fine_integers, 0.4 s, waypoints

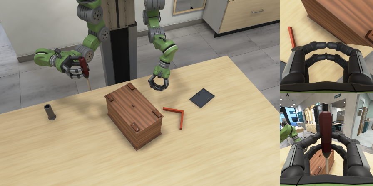R 480 -326 1197, 71 70 7, 71 -71 -3, 23, tips 19 -20 145, 18 19 145, -18 19 145, -18 -20 145. L 515 49 948, 22 -32 -92, -65 -75 11, 0, tips 18 7 130, 18 -6 129, -18 -7 130, -18 7 130. Base. Camera 1341 -361 1988, -61 23 -76, 34 94 0
47983,-32612,119651,-16873,-6688,-17961,2253,1884,-1975,14509,1842,1879,14541,-1842,1895,14549,-1842,-1960,14516,51512,4942,94757,27045,-9699,4657,0,1842,725,12995,1842,-619,12929,-1842,-702,12974,-1842,656,12985,0,0,0

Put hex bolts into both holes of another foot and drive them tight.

47947,-32587,119603,-16882,-6690,-17970,774,1896,226,13508,1742,-1529,12740,-1942,-1498,12750,-1942,1444,12718,49479,-10407,100926,23223,-10180,10185,0,1842,609,12935,1842,-477,12858,-1842,-524,12893,-1842,485,12908,8,-3,0
